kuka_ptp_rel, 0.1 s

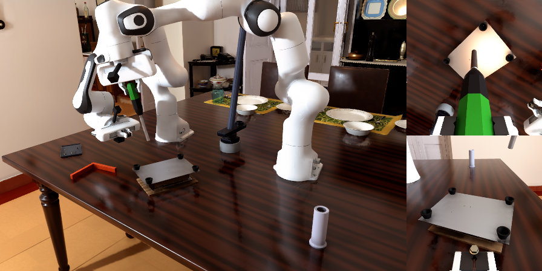R joints 12 18 -24 150 82 93 13, 420 -237 154, 4 99 -10, 100 -4 0, 2. L joints 33 19 10 83 -6 90 68, 531 -37 389, -12 17 -98, 40 -89 -21, 28. Camera 1250 854 632, -73 -59 -35, -63 78 -2

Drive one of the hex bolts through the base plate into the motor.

R: GRIP(0.0)
L: PTP_REL {A1 1.29, A2 0.50, A3 0.85, A4 -0.46, A5 -0.04, A6 -1.15, A7 0.89}
L: GRIP(0.0)
